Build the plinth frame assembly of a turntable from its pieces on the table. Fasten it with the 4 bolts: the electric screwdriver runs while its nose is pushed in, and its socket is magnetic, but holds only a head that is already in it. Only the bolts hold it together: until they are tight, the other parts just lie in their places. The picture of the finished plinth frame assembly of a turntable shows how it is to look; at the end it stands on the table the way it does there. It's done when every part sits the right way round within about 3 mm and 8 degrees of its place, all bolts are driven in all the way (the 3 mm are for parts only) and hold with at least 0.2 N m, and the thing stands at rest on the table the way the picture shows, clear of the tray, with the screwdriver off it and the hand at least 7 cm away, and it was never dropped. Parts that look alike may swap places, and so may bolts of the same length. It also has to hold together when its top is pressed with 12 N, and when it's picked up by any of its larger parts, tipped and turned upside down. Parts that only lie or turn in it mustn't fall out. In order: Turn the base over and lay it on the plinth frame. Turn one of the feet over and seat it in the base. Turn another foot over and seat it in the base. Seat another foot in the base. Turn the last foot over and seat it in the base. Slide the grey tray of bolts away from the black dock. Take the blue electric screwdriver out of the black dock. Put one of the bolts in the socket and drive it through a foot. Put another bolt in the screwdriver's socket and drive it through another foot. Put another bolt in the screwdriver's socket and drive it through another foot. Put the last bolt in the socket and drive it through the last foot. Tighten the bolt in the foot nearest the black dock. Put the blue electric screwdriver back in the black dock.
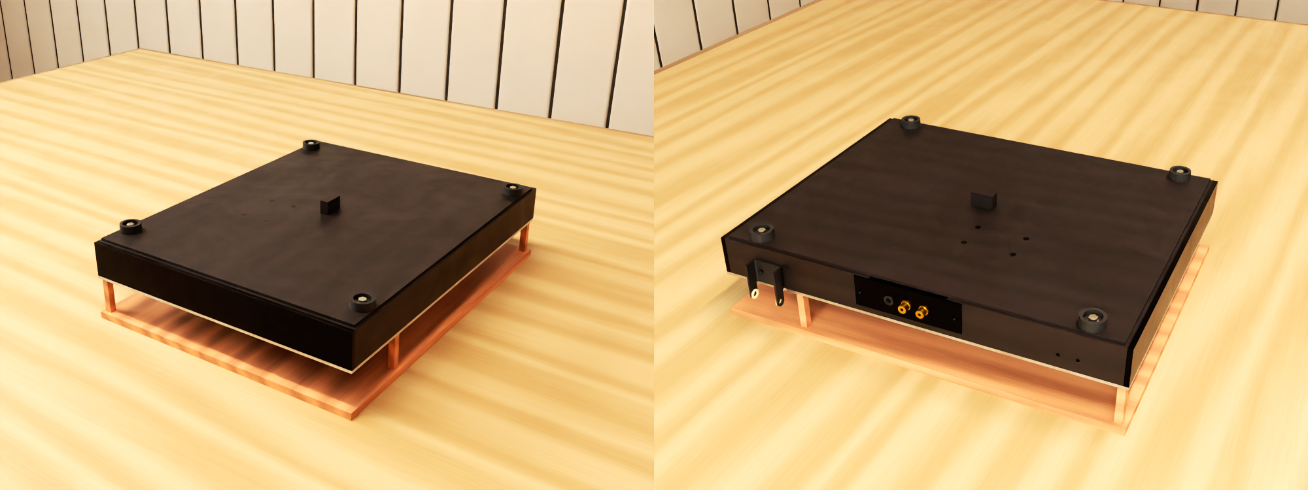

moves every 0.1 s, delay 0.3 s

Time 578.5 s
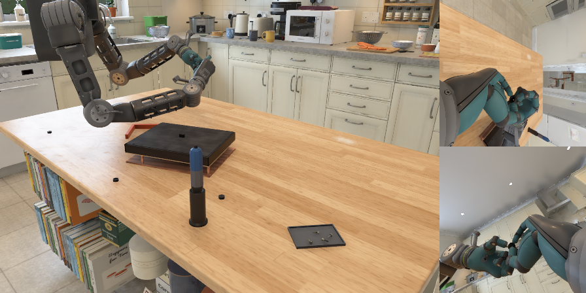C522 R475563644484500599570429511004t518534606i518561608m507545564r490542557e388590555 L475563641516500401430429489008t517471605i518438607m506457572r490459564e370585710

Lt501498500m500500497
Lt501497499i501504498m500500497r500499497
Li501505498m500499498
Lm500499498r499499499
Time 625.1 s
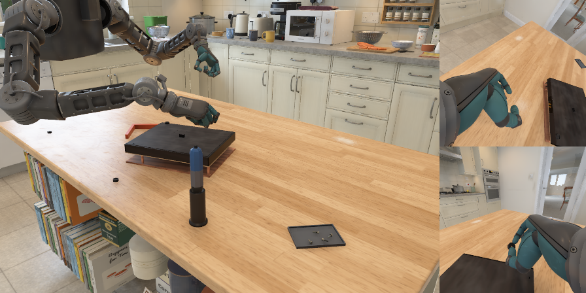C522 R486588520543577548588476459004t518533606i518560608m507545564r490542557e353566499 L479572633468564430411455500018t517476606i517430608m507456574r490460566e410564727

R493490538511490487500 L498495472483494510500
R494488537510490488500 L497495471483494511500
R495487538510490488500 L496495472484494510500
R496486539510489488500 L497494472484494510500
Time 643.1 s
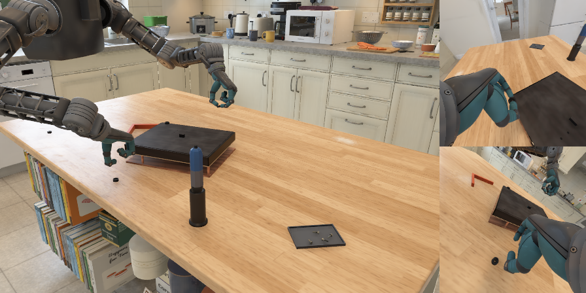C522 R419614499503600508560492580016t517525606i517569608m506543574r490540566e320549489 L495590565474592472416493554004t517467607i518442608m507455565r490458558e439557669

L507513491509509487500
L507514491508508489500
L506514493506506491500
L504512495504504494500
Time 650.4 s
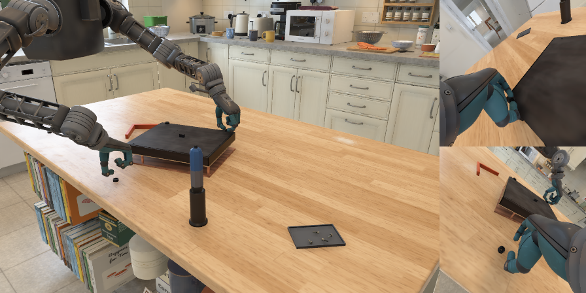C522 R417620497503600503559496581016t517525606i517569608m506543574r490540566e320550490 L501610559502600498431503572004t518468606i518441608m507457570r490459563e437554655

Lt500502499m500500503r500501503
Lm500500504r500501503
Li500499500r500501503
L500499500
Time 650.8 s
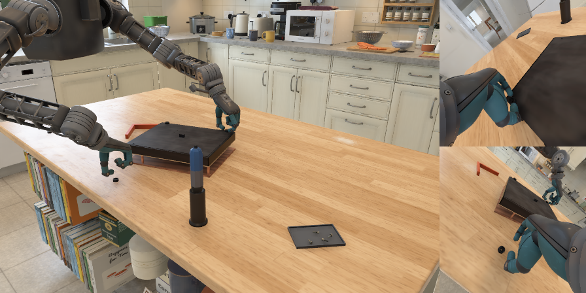C522 R417620497503600503559496581016t517525606i517569608m506543574r490540566e320550490 L501610559502600498431503572010t517472607i518437608m507457569r490459562e437554656

L500498500t500501500i500499500r500500501
L501495501
L501491502m499500501
L503487503
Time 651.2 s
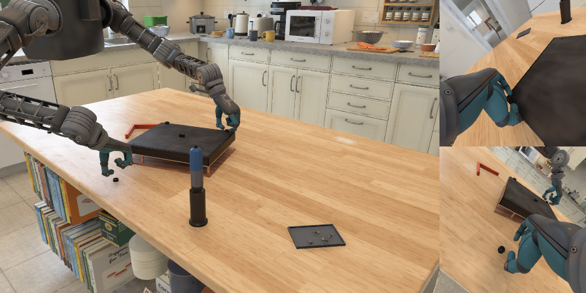C522 R417620497503600503559496581016t517525606i517569608m506543574r490540566e320550490 L501610559502600498431503572013t518473606i517433607m507457573r490460566e437554656

L504484504t500501500
L504485503
L503488502
hold
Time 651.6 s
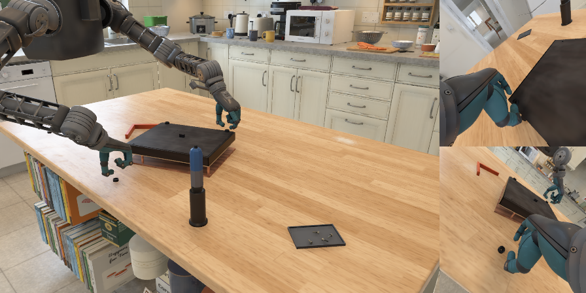C522 R417620497503600503559496581016t517525606i517569608m506543574r490540566e320550490 L502607560502600498431503572014t518474606i517432607m506457574r490460566e438553657

L501497500
hold
hold
hold
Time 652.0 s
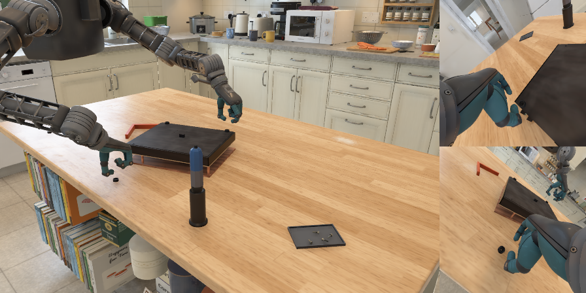C522 R417620497503600503559496581016t517525606i517569608m506543574r490540566e320550490 L503602561502600498431503572015t518475606i517432607m506457574r490460566e439552658

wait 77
R499501500
R499503501
R499505502
R499505502
R498505502
R497505501
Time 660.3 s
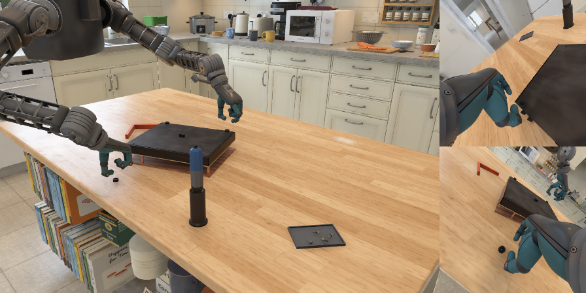C522 R417620497503600503559496581016t517525606i517569608m506543574r490540566e320550490 L503602561502600498431503572015t518475606i517432607m506457574r490460566e439552658

R497505501
R498505501
R498505502
R498505502
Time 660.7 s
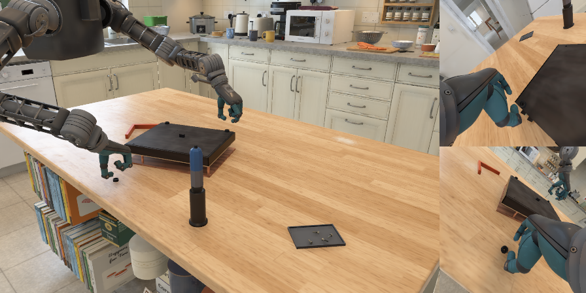C522 R416622498503600503559496581016t517525606i517569608m506543574r490540566e319551491 L503602561502600498431503572015t518475606i517432607m506457574r490460566e439552658

R498505501
R499505500
R499505500
R499504501
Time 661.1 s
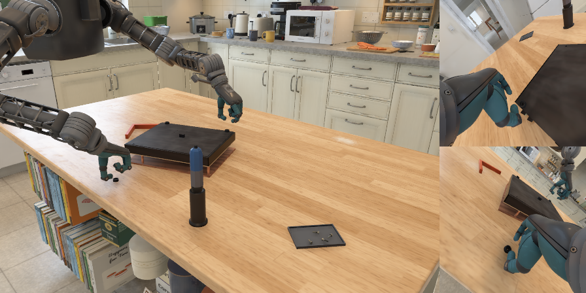C522 R415624498503600503559496581016t517525606i517569608m506543574r490540566e319552491 L503602561502600498431503572015t518475606i517432607m506457574r490460566e439552658

R499504501
R500504500
R500504500
R500503500
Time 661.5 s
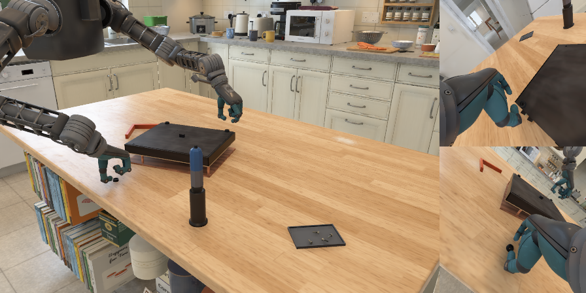C522 R415626498503600503559496581016t517525606i517569608m506543574r490540566e319553492 L503602561502600498431503572015t518475606i517432607m506457574r490460566e439552658

R500503500
R500503500
R500503500
R500503500
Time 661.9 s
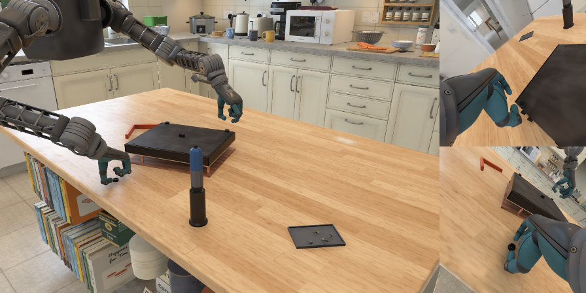C522 R415628498503600503559496581016t517525606i517569608m506543574r490540566e319553492 L503602561502600498431503572015t518475606i517432607m506457574r490460566e439552658

R500500500
Rt500499501
hold
hold
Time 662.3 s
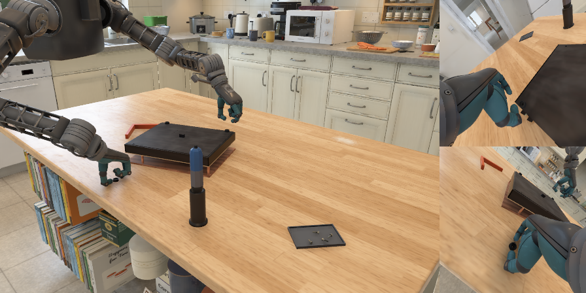C522 R415629498503600503559496581015t517526606i517569608m506543574r490540566e319554493 L503602561502600498431503572015t518475606i517432607m506457574r490460566e439552658

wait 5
Rt500501500i500499500
R500499500t500503499i500497499m500500498r500500499
Rt500504499i500496499m500500497r500500497
Rt500504499m500500497
Ri500498499m500500497r500500497
Rt500502500i500498500m500500497r500500497
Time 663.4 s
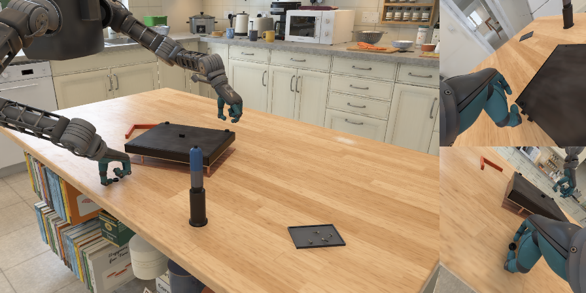C522 R415628498502600503559496581013t517527606i517567607m506544573r490540565e319554493 L503602561502600498431503572015t518475606i517432607m506457574r490460566e439552658

Rt500502500i500498500m500500497r500500497
Ri500498500m500500497r500500497
Rt500502500i500498500m500500497
Rt500502500i500498500m500500497r500501498
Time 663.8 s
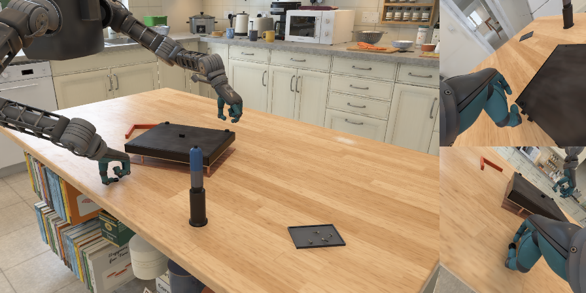C522 R415628498503600503559496581008t517531605i518564607m506544569r490540561e319554492 L503602561502600498431503572015t518475606i517432607m506457574r490460566e439552658

Rt500502500i500498500m500501498
Rt500502499i500498499r500501499
Rt500503499i500497499r500501499
Rt501503499
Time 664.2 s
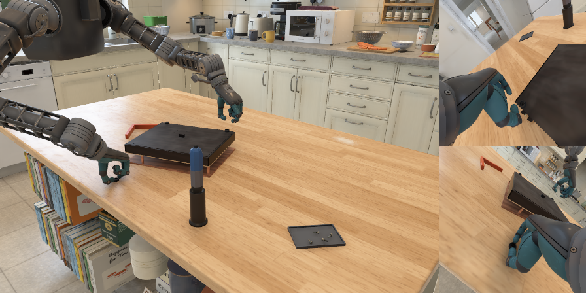C522 R415628498503600503559496581005t517533606i518562607m507544565r490541558e319554492 L503602561502600498431503572015t518475606i517432607m506457574r490460566e439552658

hold
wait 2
Rt500503499
hold
hold
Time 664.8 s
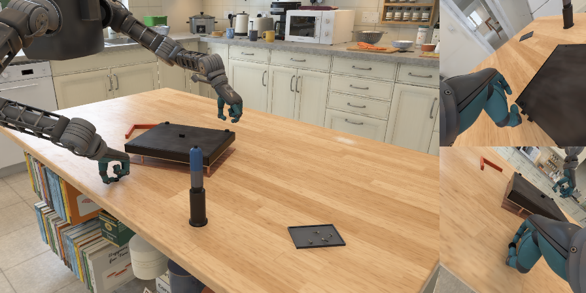C522 R415628498503600503559496581005t518533606i518561607m506545565r490542557e319554492 L503602561502600498431503572015t518475606i517432607m506457574r490460566e439552658

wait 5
R500500500
R500499500
R499496500
R500493500
R500489500
R500485500
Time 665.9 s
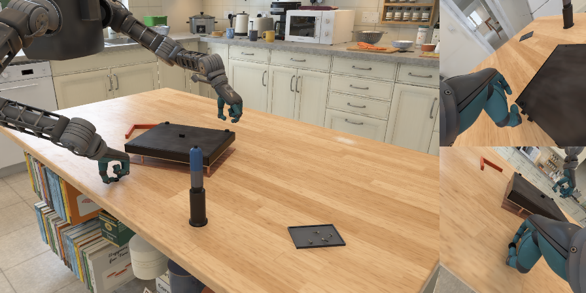C522 R415628498502600503559496581004t517534606i518561607m506545565r490542557e319554492 L503602561502600498431503572015t518475606i517432607m506457574r490460566e439552658

R500485499
R500488499
R500494500
hold
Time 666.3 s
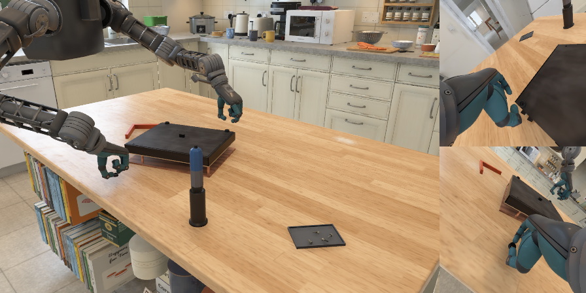C522 R415623498503600503559496581004t517534606i518561607m506545565r490542557e318551491 L503602561502600498431503572015t518475606i517432607m506457574r490460566e439552658

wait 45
R501499500 L500499500
R506496501 L500496500
R513491503 L500492502
R523484504 L498488509500498500500
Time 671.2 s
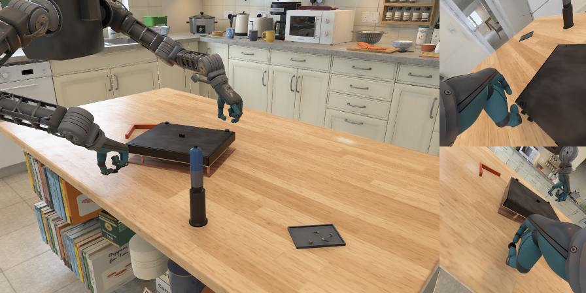C522 R415621498503600503559496581004t517534606i518561607m506545565r490542557e318550491 L503602561502600498431503572015t518475606i517432607m506457574r490460566e439552658

R531479505 L496486519500497500500
R539474506 L494487530500495500500
R544472507 L494489539500493501500
R546472507 L492492547500491501500
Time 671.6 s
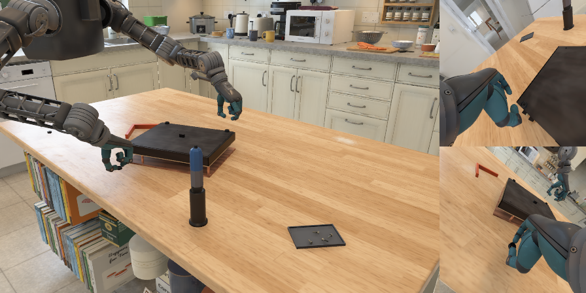C522 R418618499503600503559496581004t517534606i518561607m506545565r490542557e321550490 L503599561502600498431503572015t518475606i517432607m506457574r490460566e440552660

R547476507 L491493552501490501500
R550482508i500497499 L489495553501490501500
R554486508 L489495553500490501500e492503548
R556490508 L490494554500490501500
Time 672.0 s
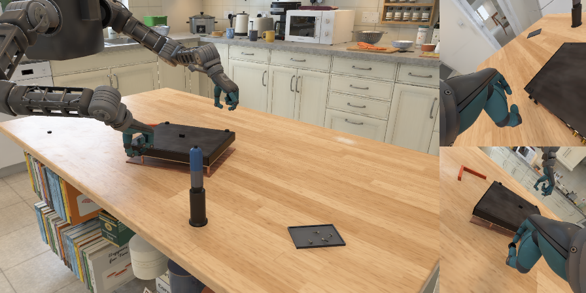C522 R437606502502600503559496581004t517534606i518561607m506545565r490542557e336554490 L500594577502600497424503565015t518475606i517432607m506457574r490460566e440556675

R555493507 L491493556501490501500
R553498507 L490492554501490501500
R549500506 L488493551501490501500
R539503506i501496499 L489493550500490501500
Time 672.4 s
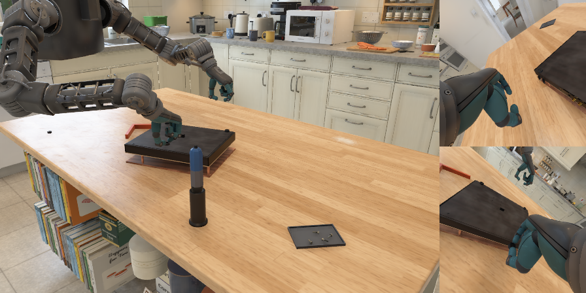C522 R458600505502600503559496581004t517534606i518561607m506545565r490542557e358558494 L496592599502600498415503553015t518475606i517432607m506457574r490460566e436558695

R527505504 L491494551500490501500
R514507502 L490495553501490501500e482486542
R505506501t500504499 L489496555501490501500
R501504500 L490495556501490501500
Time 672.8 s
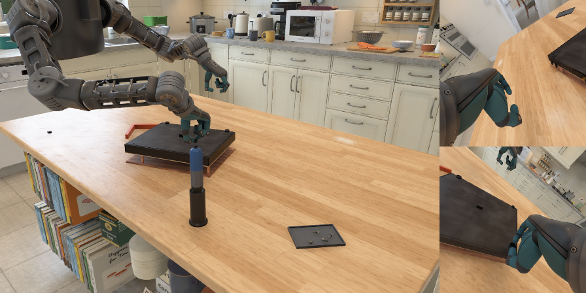C522 R478600507502600503559496581004t517534606i518561607m506545565r490542557e378556502 L491588620502600499409502540015t518475606i517432607m506457574r490460566e430557713

L490494556500490501500
L490494554500490501500
L491495551500490501500
L492496545501491501500
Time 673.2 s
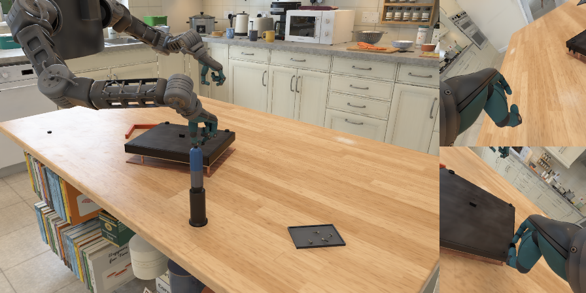C522 R482602508502600503559496581004t517533606i518561608m506545565r490542557e382555505 L488587640501600499404501529015t518475606i517432607m506457574r490460566e421550730

L493496538501493501500
L495497527500495501500
L497498517500497500500
L498500507500498500500
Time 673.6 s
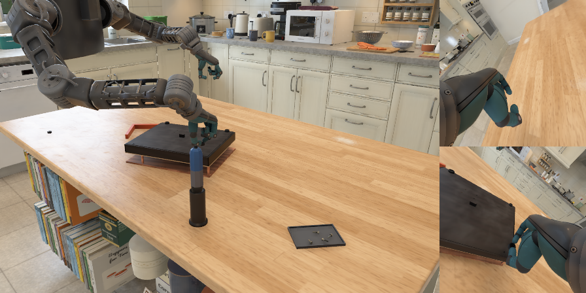C522 R481602508503600503559496581004t517534606i518561608m506545565r490542557e382555505 L483584663500600500401500513015t518475606i517432607m506457574r490460566e411538745

L500500502
hold
hold
hold
